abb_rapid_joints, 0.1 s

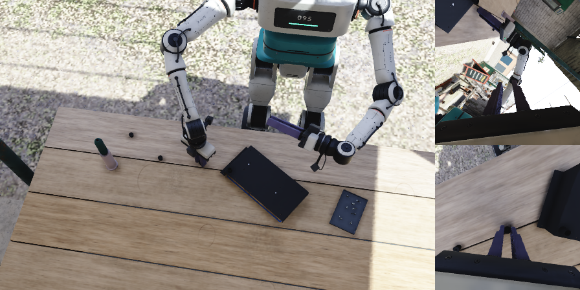R joints 89 41 -115 71 98 -66 -121, 548 -318 30, 0 0 -100, 51 86 0, 18. L joints 57 19 -52 64 139 -78 -128, 482 -65 290, -34 -94 0, 67 -24 70, 26. Torso joints 355. Base. Camera 1278 -70 1661, -44 -11 -89, -16 99 -4
T_ROB_R: MoveAbsJ [89.3,41.0,-114.9,70.9,98.2,-66.1,-121.2], vmax, fine, tool0;
T_ROB_R: g_MoveTo 17.6;
T_ROB_L: MoveAbsJ [57.3,18.6,-52.1,64.0,139.2,-77.7,-127.8], vmax, fine, tool0;
T_ROB_L: g_MoveTo 25.6;
Set_torso [355.1];
Set_base [0.0,0.0,0.0];

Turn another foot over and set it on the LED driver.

T_ROB_R: MoveAbsJ [91.5,42.0,-113.9,72.4,98.4,-68.8,-120.9], vmax, fine, tool0;
T_ROB_R: g_MoveTo 0.2;
T_ROB_L: MoveAbsJ [57.3,18.5,-52.1,63.9,139.2,-77.7,-127.8], vmax, fine, tool0;
